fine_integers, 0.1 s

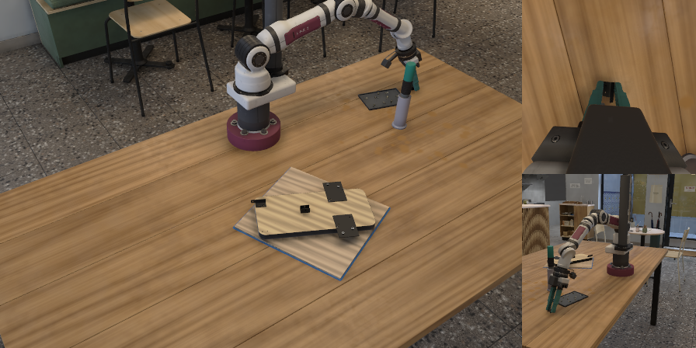R 88 625 14, 12 36 -93, 95 -30 0, 21. Camera 1183 -754 1045, -63 42 -65, 55 83 0
8760,62499,1436,-23255,-16979,-4574,2087

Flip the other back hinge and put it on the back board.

8224,62257,1235,-24773,-15102,-4871,1853
